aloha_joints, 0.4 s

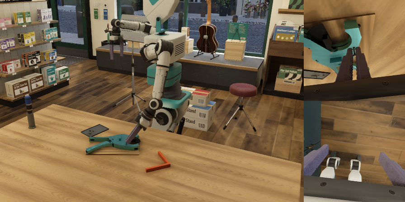R joints 103 19 -85 82 -79 101 -115, 485 -64 323, 0 0 -100, -1 -100 0, 128. L joints 61 139 -145 97 -129 -28 -148, -41 654 59, 48 32 -82, -50 86 5, 8. Torso joints 387. Base. Camera -783 1871 868, 41 -83 -37, -89 -45 1
[1.066, 2.426, -2.533, 1.699, -2.255, -0.484, -2.587, 0.06, 1.796, 0.325, -1.477, 1.427, -1.381, 1.761, -2.006, 1.00, 0.387, 0.000, 0.000, 0.000]

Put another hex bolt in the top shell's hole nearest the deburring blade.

[1.061, 2.427, -2.530, 1.702, -2.254, -0.485, -2.587, 0.00, 1.795, 0.324, -1.473, 1.425, -1.382, 1.766, -2.006, 1.00, 0.379, 0.000, 0.000, 0.000]
